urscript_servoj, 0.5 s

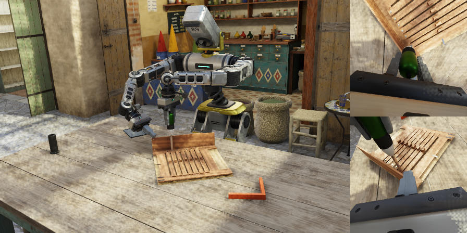R joints 80 23 -102 56 -24 52 -90, 566 -12 101, 1 85 -52, 100 -1 0, 0. L joints 91 17 -87 70 89 -93 -36, 528 68 171, 1 0 -100, 100 0 1, 35. Torso joints 364. Base. Camera 1705 1019 677, -75 -59 -30, -60 80 -6
servoj([1.3908, 0.4048, -1.7880, 0.9725, -0.4262, 0.9027, -1.5743]) # right
rq_move(255) # right
servoj([1.5831, 0.2919, -1.5157, 1.2302, 1.5614, -1.6229, -0.6345]) # left
rq_move(173) # left
set_torso([0.364])
set_base([0.000, 0.000, 0.0000])

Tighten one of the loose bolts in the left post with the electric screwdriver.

servoj([1.3874, 0.3995, -1.7940, 0.9640, -0.4307, 0.9057, -1.5733]) # right
servoj([1.5668, 0.2875, -1.5213, 1.2195, 1.5519, -1.6107, -0.6405]) # left
rq_move(196) # left
set_base([0.000, 0.000, 0.0003])
